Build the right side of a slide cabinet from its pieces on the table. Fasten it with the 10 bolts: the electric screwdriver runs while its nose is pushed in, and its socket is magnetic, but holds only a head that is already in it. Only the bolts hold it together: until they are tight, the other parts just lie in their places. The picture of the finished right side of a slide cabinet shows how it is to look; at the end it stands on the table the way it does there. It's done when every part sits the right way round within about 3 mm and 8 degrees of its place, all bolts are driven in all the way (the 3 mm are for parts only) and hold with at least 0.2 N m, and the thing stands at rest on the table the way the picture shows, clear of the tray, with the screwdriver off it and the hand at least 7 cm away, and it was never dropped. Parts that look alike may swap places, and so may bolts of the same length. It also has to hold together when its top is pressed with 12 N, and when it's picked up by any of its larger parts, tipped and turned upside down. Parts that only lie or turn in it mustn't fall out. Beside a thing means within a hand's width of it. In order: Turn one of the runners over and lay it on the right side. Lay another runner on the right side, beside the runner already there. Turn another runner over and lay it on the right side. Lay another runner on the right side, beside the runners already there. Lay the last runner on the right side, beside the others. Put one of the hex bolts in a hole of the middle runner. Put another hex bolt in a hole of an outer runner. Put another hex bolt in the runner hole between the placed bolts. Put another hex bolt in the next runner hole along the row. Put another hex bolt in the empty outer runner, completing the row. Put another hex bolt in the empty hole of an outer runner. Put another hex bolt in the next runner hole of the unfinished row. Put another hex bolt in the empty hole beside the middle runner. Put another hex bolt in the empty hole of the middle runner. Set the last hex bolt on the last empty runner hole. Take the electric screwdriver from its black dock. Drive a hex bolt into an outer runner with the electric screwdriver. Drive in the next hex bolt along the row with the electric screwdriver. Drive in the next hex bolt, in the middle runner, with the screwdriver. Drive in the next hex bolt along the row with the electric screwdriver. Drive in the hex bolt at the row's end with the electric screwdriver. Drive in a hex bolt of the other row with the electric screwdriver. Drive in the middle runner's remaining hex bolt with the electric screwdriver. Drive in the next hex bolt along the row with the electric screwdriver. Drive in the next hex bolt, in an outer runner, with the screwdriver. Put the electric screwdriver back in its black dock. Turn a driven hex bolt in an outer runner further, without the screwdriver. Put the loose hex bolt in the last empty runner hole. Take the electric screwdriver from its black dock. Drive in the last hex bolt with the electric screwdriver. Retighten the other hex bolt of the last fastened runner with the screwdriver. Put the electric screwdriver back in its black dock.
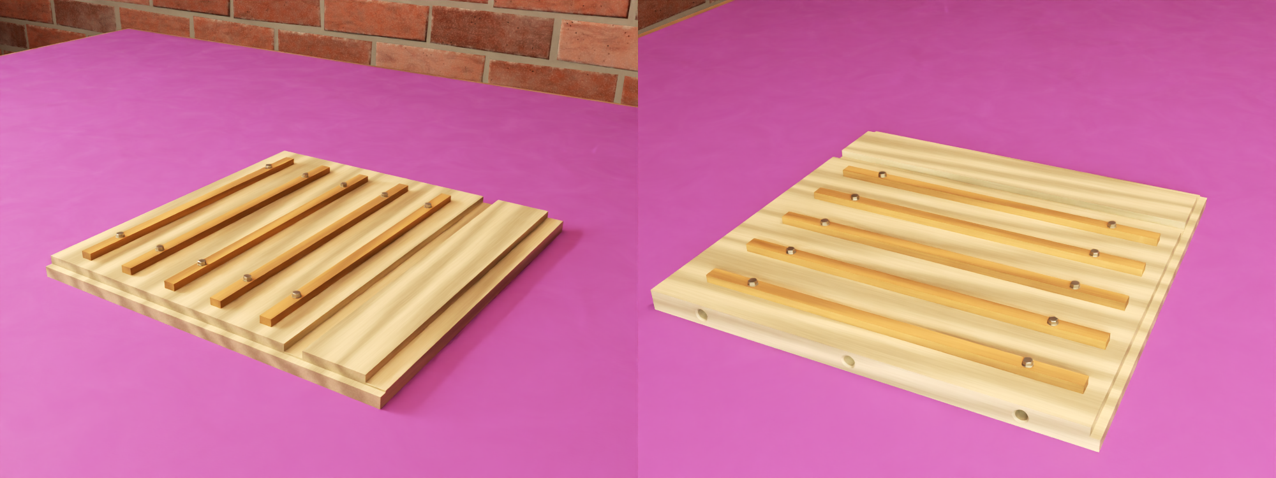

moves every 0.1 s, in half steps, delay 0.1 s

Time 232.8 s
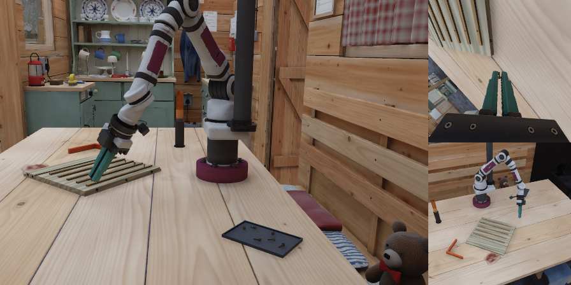C512 R422578498450585515561547436006

R469498567485560505500
R473498567486560504500
R475500566487560506500
R478500567487560506500
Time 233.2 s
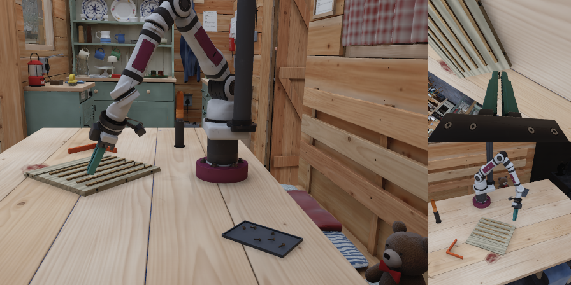C512 R416578511457587525526539412006

R481500568488560508500
R484500567491558509500
R486502566491558509500
R489502567491560509500
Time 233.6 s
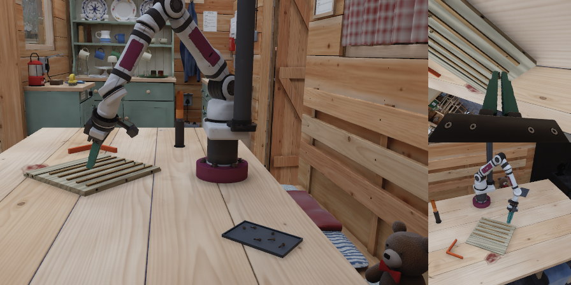C512 R412578525466587534485531406006

R491500568492560510500
R494502569492560512500
R496504568494560511500
R498504569494560511500
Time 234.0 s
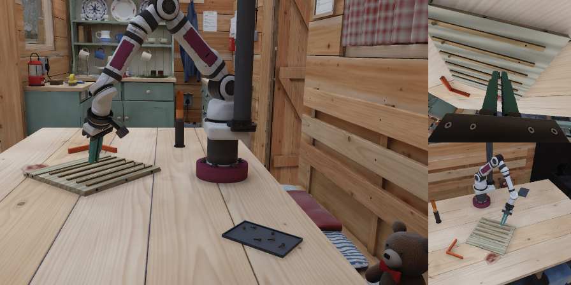C512 R411578539476588541444522420006

R500502568495560513500
R504502566497560512500
R506502566497560512500
R508502565500560513500
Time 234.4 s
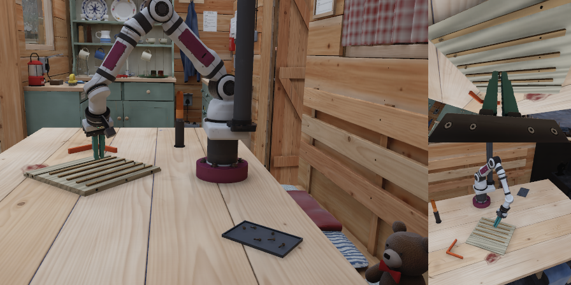C512 R411579553488588546414513451006

R509504564500560513500
R515504561502560514500
R517504561502560514500
R517502561504558514500
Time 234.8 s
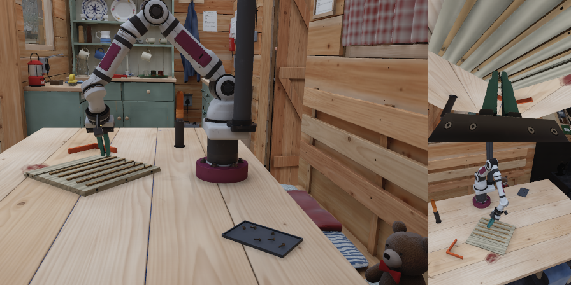C512 R413580566500588548400503493006

R516504559504556514500
R516510550505548511500
R513518538504538509500
R508520523502524505500
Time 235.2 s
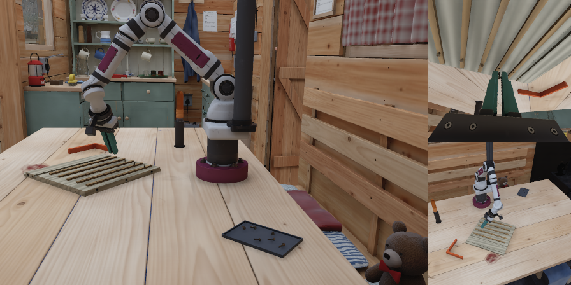C512 R416582577510587548405495530006

R503522512502512504500
R500516504501504502500
R500510500
hold
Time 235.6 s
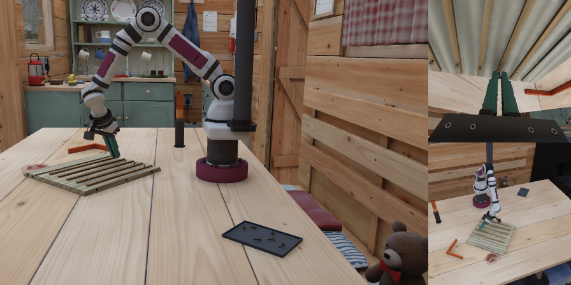C512 R417585579513587548408492538006

R500502500
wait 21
R500502500
hold
R500502500
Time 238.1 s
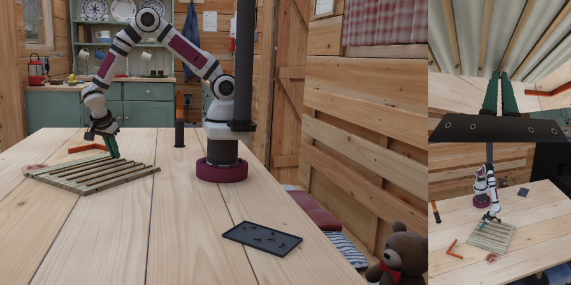C512 R417586579513587548408492538006

R500502500
hold
R500502500
R500502500
